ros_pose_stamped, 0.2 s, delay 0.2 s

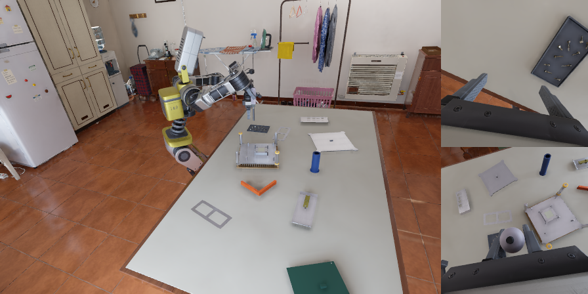R 407 -236 313, 40 -41 -82, -71 -70 0, 35. L 493 22 73, -1 1 -100, -49 -87 0, 110. Base. Camera -304 -1558 873, 28 81 -52, 92 -38 -9
right_pose: {position: {x: 0.4074, y: -0.2359, z: 0.3132}, orientation: {x: 0.881, y: -0.366, z: 0.276, w: 0.116}}
right_gripper: {position: 0.0346}
left_pose: {position: {x: 0.4929, y: 0.0221, z: 0.0729}, orientation: {x: -0.968, y: 0.251, z: 0.004, w: 0.003}}
left_gripper: {position: 0.1097}
base: {forward: 0.0000, left: 0.0000, turn_left: 0.000}

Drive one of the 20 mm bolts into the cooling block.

right_pose: {position: {x: 0.4007, y: -0.2471, z: 0.3142}, orientation: {x: 0.876, y: -0.378, z: 0.274, w: 0.120}}
right_gripper: {position: 0.0145}
left_pose: {position: {x: 0.4925, y: 0.0087, z: 0.0728}, orientation: {x: -0.965, y: 0.264, z: 0.004, w: 0.003}}
base: {forward: 0.0027, left: 0.0001, turn_left: -0.043}
